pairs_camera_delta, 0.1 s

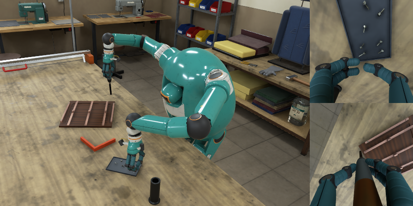R -290 -177 1791, -4 89 46, -39 41 -82, 19, tips 0 -18 143, 12 17 145, -12 19 146. L -84 296 1275, 2 94 35, 48 -32 82, 7, tips 0 13 129, 12 -11 130, -12 -11 130. Base. Camera 890, 5 -88 -47

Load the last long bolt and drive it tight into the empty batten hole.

R: position x=+0 y=-1 z=-1 grip=-15 thumb thumb_x=+0 thumb_y=+28 thumb_z=-15 index index_x=+0 index_y=-21 index_z=-9 middle middle_x=+0 middle_y=-24 middle_z=-11 | L: position x=-2 y=+4 z=+4 grip=-1 thumb thumb_x=+0 thumb_y=+0 thumb_z=+0 index index_x=+0 index_y=+0 index_z=+0 middle middle_x=+0 middle_y=+0 middle_z=+0 | base forward=+0 left=+0 turn_left=+0.0
